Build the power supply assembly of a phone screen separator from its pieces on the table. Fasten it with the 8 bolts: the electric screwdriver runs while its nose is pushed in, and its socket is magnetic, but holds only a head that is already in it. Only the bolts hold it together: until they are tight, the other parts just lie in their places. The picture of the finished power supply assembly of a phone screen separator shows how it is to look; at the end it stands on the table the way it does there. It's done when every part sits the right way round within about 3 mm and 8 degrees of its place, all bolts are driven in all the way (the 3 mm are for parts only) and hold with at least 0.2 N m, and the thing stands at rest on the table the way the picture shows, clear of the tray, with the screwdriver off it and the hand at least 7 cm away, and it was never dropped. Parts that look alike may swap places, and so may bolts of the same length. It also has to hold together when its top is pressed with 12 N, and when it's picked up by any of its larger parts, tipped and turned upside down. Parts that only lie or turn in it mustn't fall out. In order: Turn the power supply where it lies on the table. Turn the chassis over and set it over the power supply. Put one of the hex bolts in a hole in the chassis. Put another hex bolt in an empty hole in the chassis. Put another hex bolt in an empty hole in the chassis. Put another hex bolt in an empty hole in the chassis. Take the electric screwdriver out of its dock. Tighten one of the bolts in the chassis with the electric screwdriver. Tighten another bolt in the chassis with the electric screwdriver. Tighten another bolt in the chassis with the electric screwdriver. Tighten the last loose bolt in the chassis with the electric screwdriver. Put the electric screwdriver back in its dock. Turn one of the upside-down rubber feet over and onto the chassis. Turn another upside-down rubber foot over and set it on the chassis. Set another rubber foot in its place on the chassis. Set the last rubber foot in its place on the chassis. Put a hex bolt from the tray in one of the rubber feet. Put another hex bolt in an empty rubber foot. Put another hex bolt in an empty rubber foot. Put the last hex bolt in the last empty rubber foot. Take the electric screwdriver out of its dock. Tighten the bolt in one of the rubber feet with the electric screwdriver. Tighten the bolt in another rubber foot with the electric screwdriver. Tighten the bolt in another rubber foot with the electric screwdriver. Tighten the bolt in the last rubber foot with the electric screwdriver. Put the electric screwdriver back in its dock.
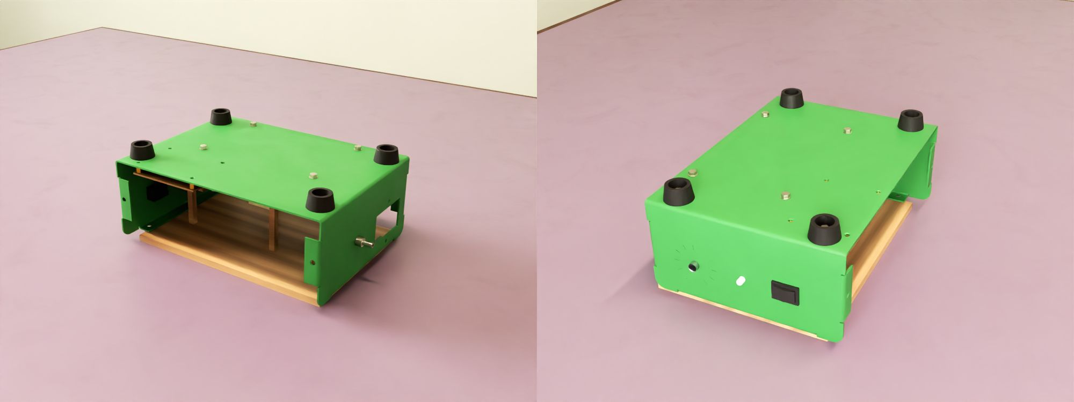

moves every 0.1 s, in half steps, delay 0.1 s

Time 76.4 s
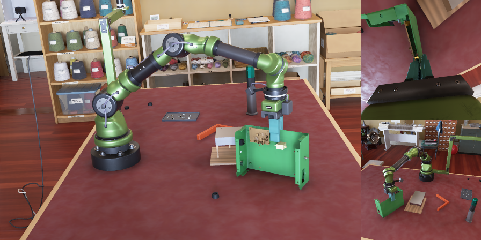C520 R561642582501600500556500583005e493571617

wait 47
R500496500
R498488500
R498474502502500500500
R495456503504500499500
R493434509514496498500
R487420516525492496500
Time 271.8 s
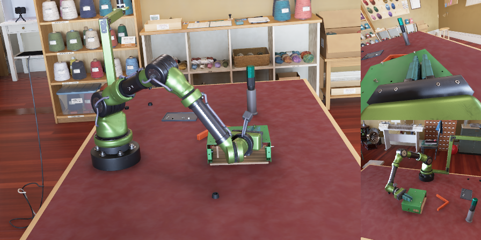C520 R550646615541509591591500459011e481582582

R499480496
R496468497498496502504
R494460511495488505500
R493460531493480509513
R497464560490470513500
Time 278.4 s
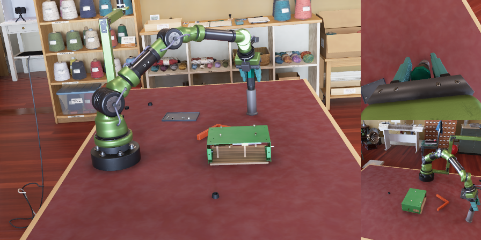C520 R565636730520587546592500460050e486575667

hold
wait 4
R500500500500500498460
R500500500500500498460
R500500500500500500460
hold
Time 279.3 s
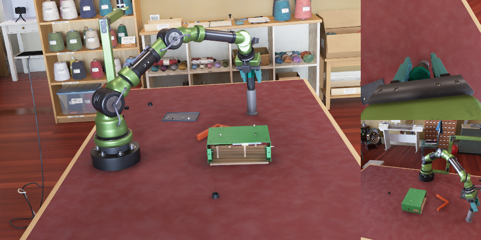C520 R565636730521586546592499460049e486575667

R500500500500500500490
R500500498500500500490
R500500498500500500490
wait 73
R500498500
R500494500
R500484500
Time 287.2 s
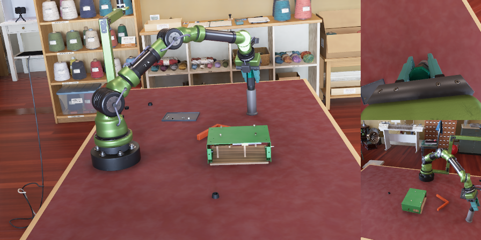C520 R565636730521586546592500460036e486575666

R500464498
R500444500
R498428500
R498420500
R501416494
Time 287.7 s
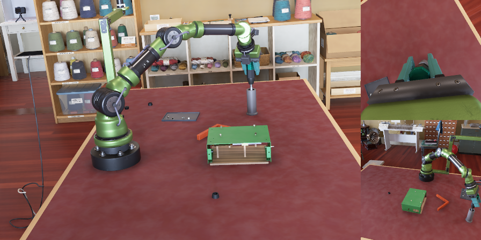C520 R565626729521586546592499460036e485573666

R503422480500498500500
R503440456500494500500
R502462432498492500500
R502480407496490499500
R497492398498490500500
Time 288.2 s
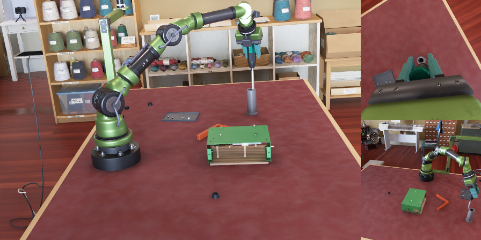C520 R566608721519586547593499463036e485570661

R497498390500488500500
R495498390500488502500
R493498390500488502500
R490498391498488502500
R484502390498488500500
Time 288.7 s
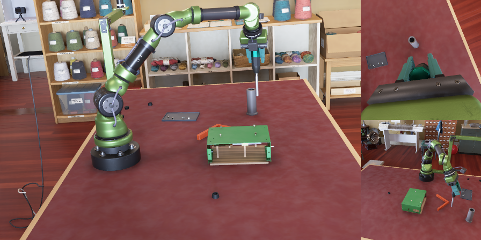C520 R565607692514587548596499473036e481559647

R480504392500488500500
R480502394500488502500
R478502393500488502500
R474500391500488500500
R472498395500488500500
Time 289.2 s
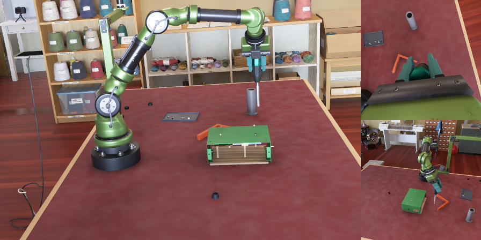C520 R560608664509587549599499484036e477554634

R472502407500488500500
R473510423500490502500
R480516444500492502500
R489518466
R494516487
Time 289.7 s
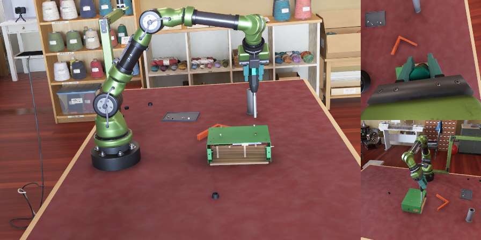C520 R553610641504587550600500493036e475553626

R496512497498500500500
hold
hold
hold
hold
hold
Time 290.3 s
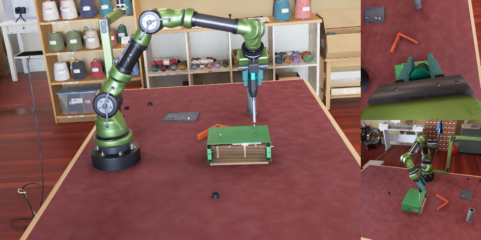C520 R552613639504587549600499494036e475552625

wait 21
R502502500
R502504502
R500506502
R498508502
R498510502
R500508502
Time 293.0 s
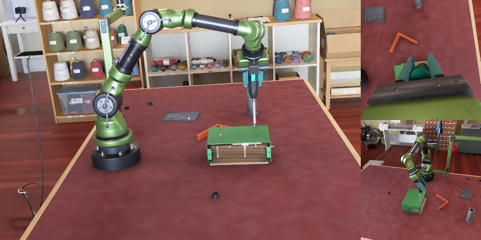C520 R552614640504587549600499494036e475553626

R500506500
hold
R500502500
R500500500
hold
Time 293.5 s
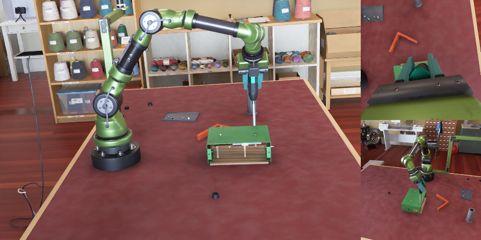C520 R552616640504587549600500494036e475553626

R500500498
hold
hold
hold
hold
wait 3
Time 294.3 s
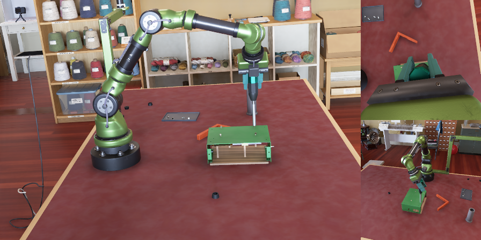C520 R552616640504587549600500494036e475553626

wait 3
R500502500
hold
R500504502
R500508502
R500510502
R500510502
R500510500
hold
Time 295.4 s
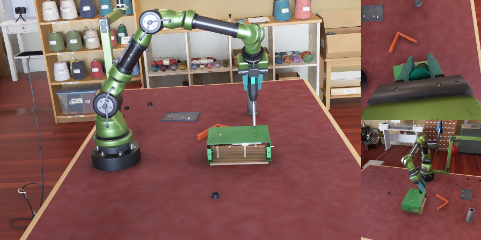C520 R552617640504587549600499494036e475553626

hold
hold
R500508500
hold
hold
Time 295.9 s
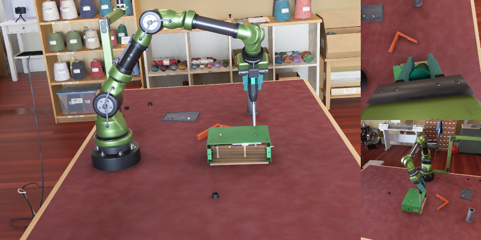C520 R552617640504587549600499494036e475553626

R500508502
hold
hold
R500508500
hold
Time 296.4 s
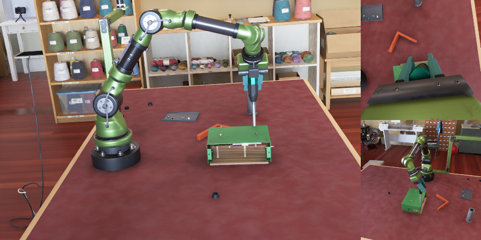C520 R552617640504587549600499494036e475553626

hold
hold
R500508500
hold
hold
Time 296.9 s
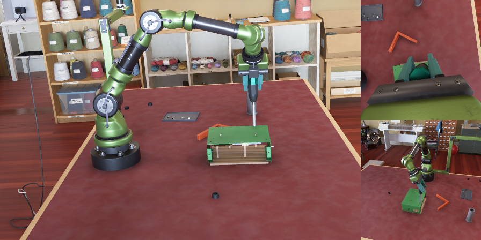C520 R552617640504587549600499494036e475553626

R500508502
hold
hold
hold
hold
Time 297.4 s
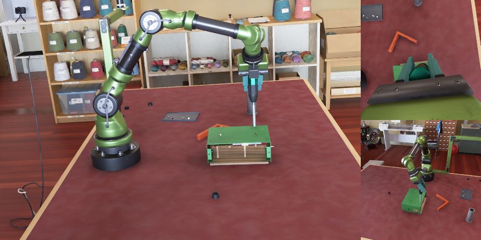C520 R552618640504587549600499494036e475553626

hold
hold
hold
hold
R502508500
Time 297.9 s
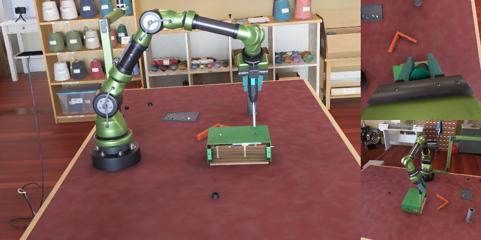C520 R552618640504587549600499494036e475553626

hold
hold
R500506502
hold
hold
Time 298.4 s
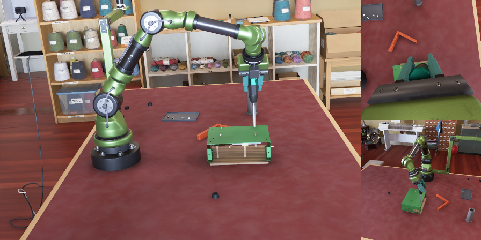C520 R552618640503587549600500495036e476553626

hold
R500508502
hold
hold
hold
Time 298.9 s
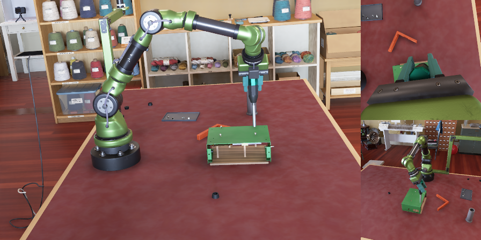C520 R552618640504587549600500494036e475553626

hold
hold
hold
hold
hold
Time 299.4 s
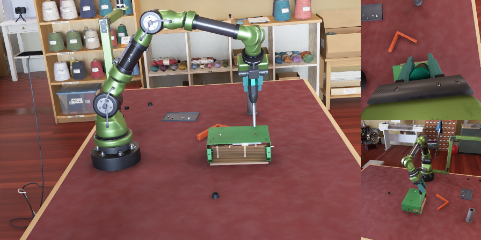C520 R552618640504587549600500494036e475553626

hold
hold
hold
hold
hold
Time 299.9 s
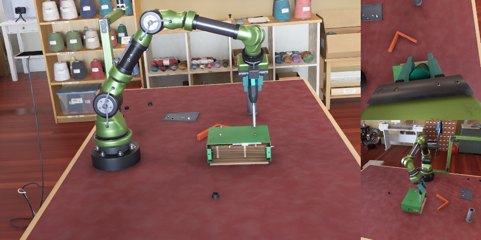C520 R552618640504587549600500494036e475553626

hold
hold
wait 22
R500506500
R500504500
R500500500
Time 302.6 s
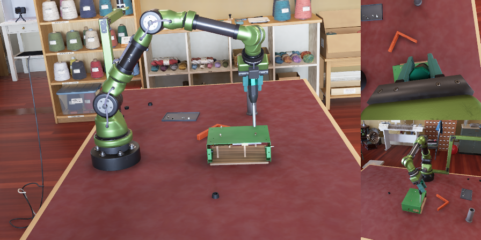C520 R552618640504587549600500494036e475553626

R500494500
R498486500
R494478501
R481470503
R465472505
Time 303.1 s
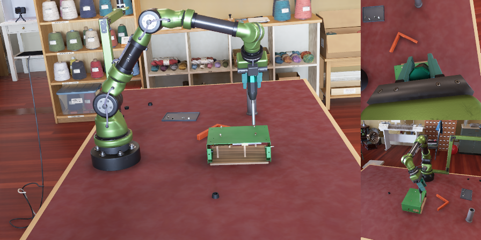C520 R551615640504587549600499494036e474552626

R445482506
R428490507
R422498508
R424500509
R432504508
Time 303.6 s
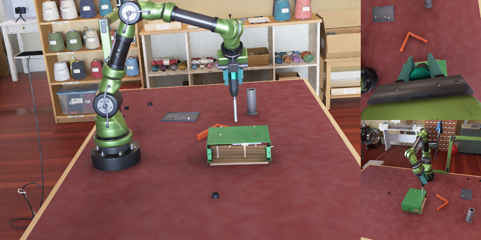C520 R534612642504587549600499493036e460544627

R447504504
R465504503
R482504501
hold
hold
